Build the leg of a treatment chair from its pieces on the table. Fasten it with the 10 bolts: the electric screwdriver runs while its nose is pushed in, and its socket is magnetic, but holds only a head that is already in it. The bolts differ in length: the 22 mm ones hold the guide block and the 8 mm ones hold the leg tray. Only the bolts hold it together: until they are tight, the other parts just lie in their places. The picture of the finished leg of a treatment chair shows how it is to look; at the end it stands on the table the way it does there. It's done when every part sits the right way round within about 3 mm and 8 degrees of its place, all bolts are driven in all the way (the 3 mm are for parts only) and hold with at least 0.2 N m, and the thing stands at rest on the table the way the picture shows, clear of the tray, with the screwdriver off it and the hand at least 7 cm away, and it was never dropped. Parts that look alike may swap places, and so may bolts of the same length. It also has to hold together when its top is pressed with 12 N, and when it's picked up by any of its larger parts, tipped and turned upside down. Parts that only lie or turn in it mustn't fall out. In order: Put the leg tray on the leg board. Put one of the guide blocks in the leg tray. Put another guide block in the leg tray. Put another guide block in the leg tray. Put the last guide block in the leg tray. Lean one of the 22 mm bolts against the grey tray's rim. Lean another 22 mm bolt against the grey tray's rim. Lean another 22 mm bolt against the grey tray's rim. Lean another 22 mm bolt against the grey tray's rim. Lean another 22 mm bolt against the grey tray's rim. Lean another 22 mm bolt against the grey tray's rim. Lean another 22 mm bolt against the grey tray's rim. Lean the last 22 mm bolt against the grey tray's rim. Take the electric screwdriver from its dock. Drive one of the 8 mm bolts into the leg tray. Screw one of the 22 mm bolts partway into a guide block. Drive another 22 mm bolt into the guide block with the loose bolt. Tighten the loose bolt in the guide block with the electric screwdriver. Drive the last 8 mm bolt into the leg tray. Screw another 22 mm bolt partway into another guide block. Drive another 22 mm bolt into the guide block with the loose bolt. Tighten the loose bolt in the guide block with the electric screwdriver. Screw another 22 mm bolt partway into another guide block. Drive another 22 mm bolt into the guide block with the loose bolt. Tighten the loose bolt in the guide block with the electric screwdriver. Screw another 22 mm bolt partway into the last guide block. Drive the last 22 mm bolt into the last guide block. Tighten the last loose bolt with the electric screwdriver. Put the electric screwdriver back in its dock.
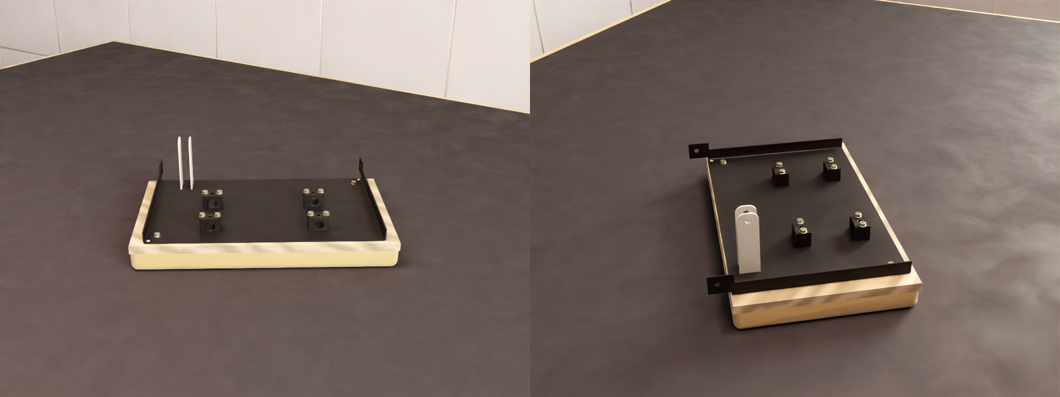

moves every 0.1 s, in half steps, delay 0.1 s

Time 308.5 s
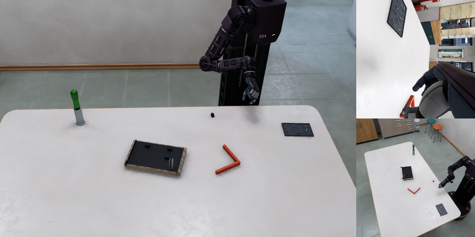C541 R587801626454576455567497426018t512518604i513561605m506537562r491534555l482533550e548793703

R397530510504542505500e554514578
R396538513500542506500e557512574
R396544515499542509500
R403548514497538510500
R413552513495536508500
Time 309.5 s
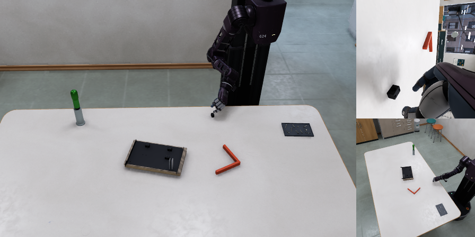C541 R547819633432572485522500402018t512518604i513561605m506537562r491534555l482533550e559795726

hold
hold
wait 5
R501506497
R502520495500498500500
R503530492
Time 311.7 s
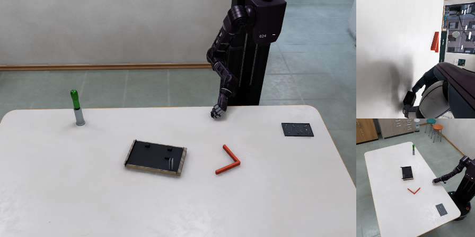C541 R548828632432572485522500402013t513521603i513558604m506537561r491534554l482533549e558795724

Rt500503500m500500497r500500498l500500498
Rt500503500i500497500r500500498
Rt500504500i500497500m500500498r500500498l501501498
Ri500497500r500501498
Rt501504499i501496499l500501499
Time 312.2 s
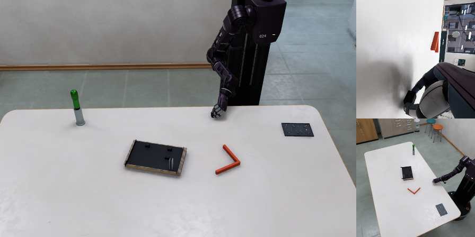C541 R548828632432572485522500402009t513524604i513555605m506537557r492534551l482533546e558795724

Rt501505499i501495499
hold
Rt500505499
hold
hold
hold
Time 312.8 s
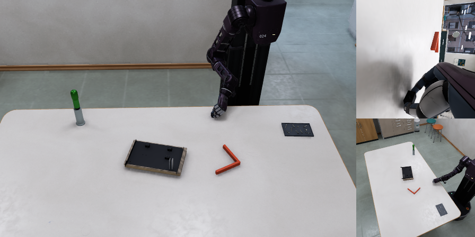C541 R548827632432572485522500402008t513525604i513555605m506537556r492535550l482534545e558795724

hold
hold
R498492501499500498500
R493476503499502492500
R482466509496504484500i500495499
R470466516496506474500
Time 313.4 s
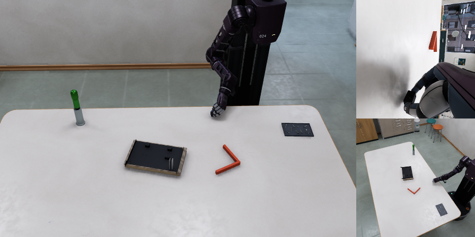C541 R547825632435574485521499402008t513525604i513555605m506537556r492535550l482534545e557794725

R463474521495506465500t501505499
R463482521497504460500
R469488519499502460500
R473492513504498460500
R478494509506496459500
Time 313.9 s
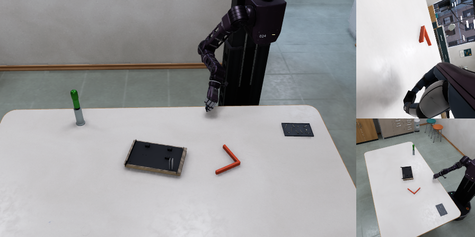C541 R539822637459590485517491402008t513525604i513555605m506537556r492535550l482534545e546787730

R481494505508494460500t500505499
R484496504509492462500
R488496502511492461500
R492498501513492461500
R493500498515492462500
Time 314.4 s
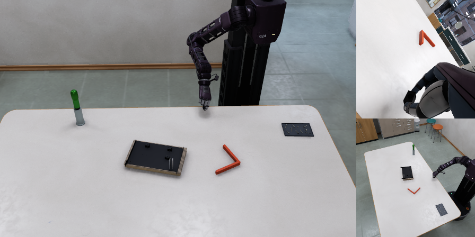C541 R536822638491599490519492402008t513525604i513555605m506537556r492535550l482534545e530775730

R497502497515492462500
R500502494515492462500
R503502492513494463500
R507502491513494463500
R509502490515496462500
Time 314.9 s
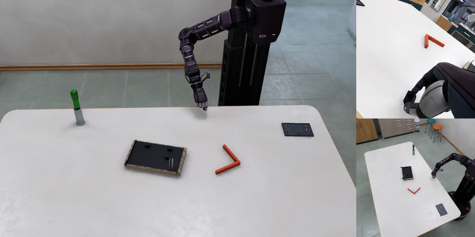C541 R536823638523597502524497403008t513525604i513555605m506537556r492535550l482534545e518764723

R510504487515498462500
R514506486513500461500
R519508484511500461500
R523510482511502461500
R524516480509506462500t500504499
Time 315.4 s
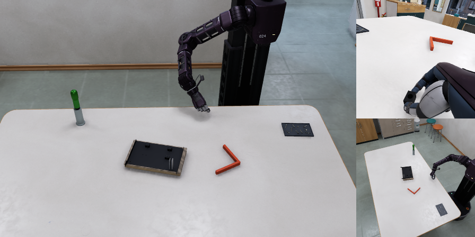C541 R541825635553584513525499403008t513525604i513555605m506537556r492535550l482534545e518766715

R522522481506506466500
R519524484505506474500
R515520490502504484500t500505499i501494499
hold
hold
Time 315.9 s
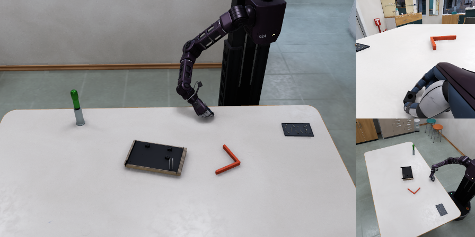C541 R546830631571569514521498402008t512525604i513554605m506537556r492535550l482534545e524775708

R502500499500500500500
hold
hold
hold
R503500501
R503504501
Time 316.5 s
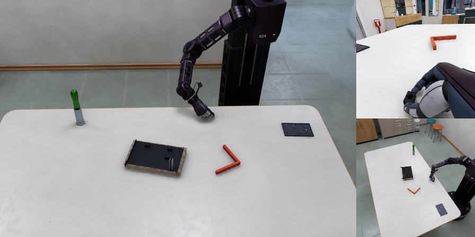C541 R546830631571569514520498402008t512525604i513554605m506537556r492535550l482534545e524776707

R503506501
R502506499
R502502499501500502500
hold
hold
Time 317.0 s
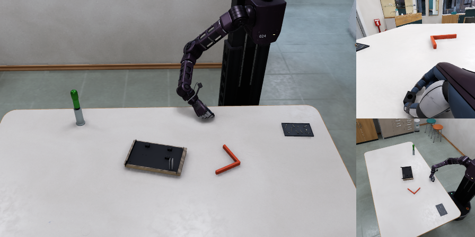C541 R547831631571569514520498402008t512525604i513554605m506537556r492535550l482534545e525776707

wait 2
R502502499
hold
R502502499
R500502500
R500504500
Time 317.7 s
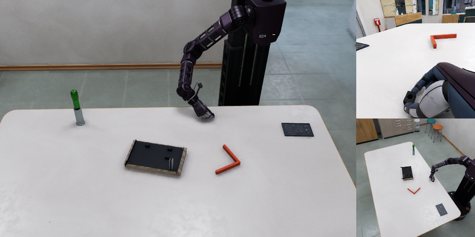C541 R546832631571570514520499402008t512525604i513554605m506537556r492535550l482534545e525776707

hold
R502500499
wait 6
Rt500504499i500496499
Rt500501500i500499500
Rt500499500i500501500
Rt500498500i500502500
hold
hold
Rt500498500i500502500
hold
Rt500498500m500500501r500500501l500500501
Rm500500503r500499502l500499502
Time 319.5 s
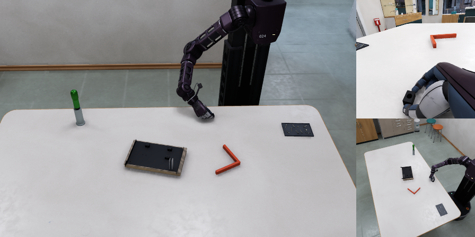C541 R546832631571570514520499402013t513521605i513558605m506537556r492535550l482534545e525776707

Rt500496500i500503500m500500505r500498503
Rt500497500r500498503l501499503
Rm500500503
Rr500500502
R500496500l500500501
R496486500l500500501
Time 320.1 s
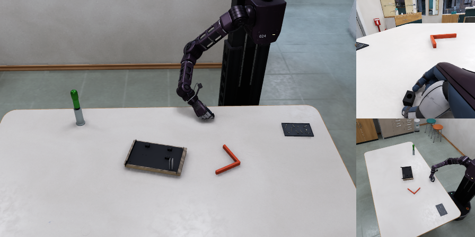C541 R546832631571569514520499402018t512518604i513561605m506536562r492533554l482533549e525776707

R491476499m499500501r500501501
R489470498
R489472498
R495482498
hold
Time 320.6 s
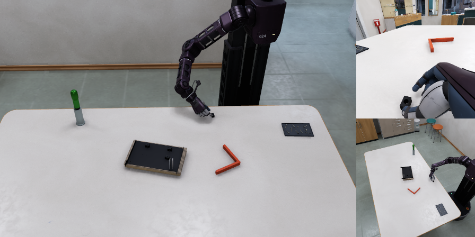C541 R544827631570570514520499402018t512518604i513561605m505536562r492534555l482533550e523774708

hold
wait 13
R502490499
R501472497497498503500
R500464496491496510500
R502474493484494519500
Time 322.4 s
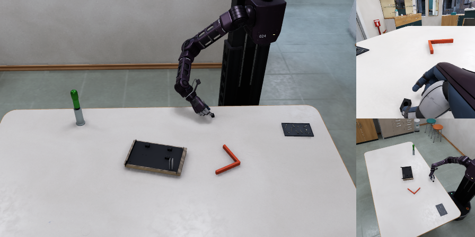C541 R544824630570570514521498402018t512518604i513561605m505536562r492534555l482533550e521772708

R503488490479494528500
R504496488476494531500
R505498490476496531500
R505500490478496532500
R503500492479498534500
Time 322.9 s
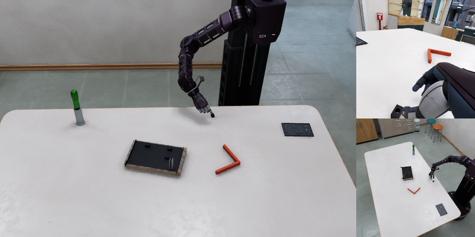C541 R542821627553585503527487405018t512518604i513561605m505536562r492534555l482533550e520770711

R503500490481500535500
R505500492481502535500
R507500491483504534500
R509500495486506536500
R509500496487506537500
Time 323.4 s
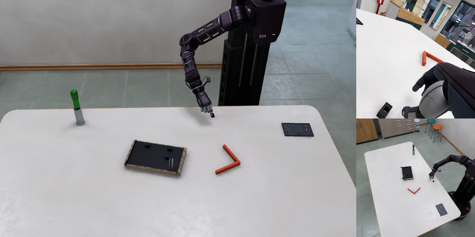C541 R541821624526596489532481407018t512518604i513561605m505536562r492534555l482533550e519768715

R507500497489508537500
R507500497491508538500
R508500499494510539500
R511500500494510539500
R511500502496512538500
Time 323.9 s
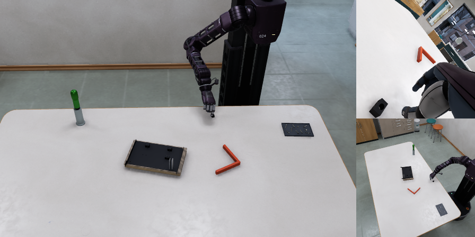C541 R542820624495598480531483407018t512518604i513561605m505536562r492534555l482533550e526776718

R510500503496510540500
R512500504498510539500
R514502508500510539500
R515502511500510539500
R519500516501508540500
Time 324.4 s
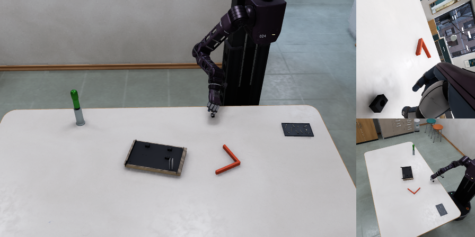C541 R543819625463591480527490404018t512518604i513561605m505536562r492534555l482533550e538786719

R521500520503506540500
R523498525502504538500
R520506524502502532500
R515520516502500521500
R507526506
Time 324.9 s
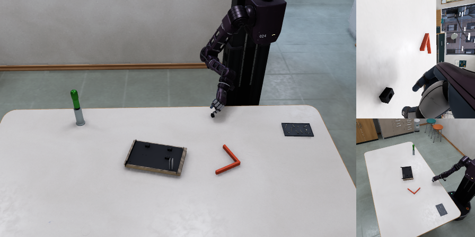C541 R547818630436575483525499403018t512518604i513561605m505536562r492534555l482533550e549792722

R503520501
hold
hold
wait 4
R503500501499500503500
hold
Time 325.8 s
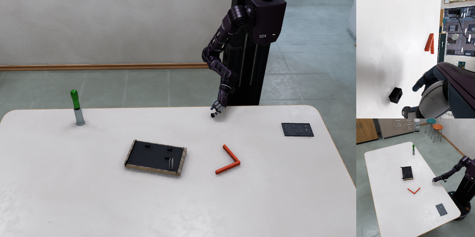C541 R547821631433573483525500403018t512518604i513561605m505536562r492534555l482533550e551793723

R503506501
R505520502
R506530504
R506532504
R505524502
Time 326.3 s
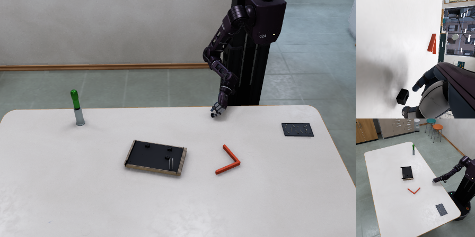C541 R548825632433572483525500403018t512518604i513561605m505536562r492534555l482533550e553793724

hold
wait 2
Rt500503500i500498500
Rt500507499i500494499m500500498r500500498l500500499
R502500499m501500497l500500498
Rt500506499i500494499r500500497
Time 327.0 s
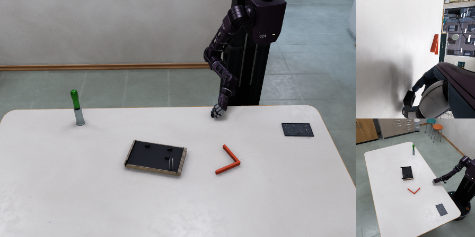C541 R548827632433572483525500403015t513520604i513559605m505536562r492534555l482533550e554793724

Rm500500497l501500498
Rt500503500i500497500m500500497r500500498l501500498
Ri500497499r500500498
Rt500504499i500496499l500501498
Rt501505499m500501499r500501498
Rm500501499
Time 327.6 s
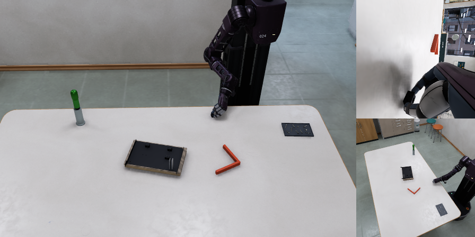C541 R548827632433572483525500403009t512524604i513555604m506536557r492534551l483533546e554793724

hold
Rt500504499
Ri501496499
R502498499
R502490499
R502480499
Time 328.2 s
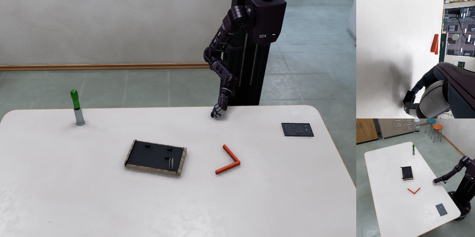C541 R548827632433572483525500403009t512525604i513555605m506537556r492535550l482534545e554793724

R502476499
R502472499
R500458500
R500442500e479494489
R499436498
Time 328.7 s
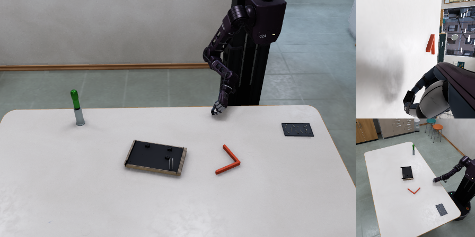C541 R548821632433572483525500403009t512525604i513555605m506537556r492535550l482534545e553793724

R501444497e498502488
R501466497
hold
R502498499
hold
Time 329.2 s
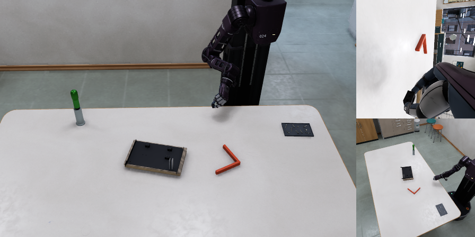C541 R548810632433572483525500403009t512525604i513555605m506537556r492535550l482534545e551793721

hold
hold
B501497500
B502492500
B503485500
B504479500
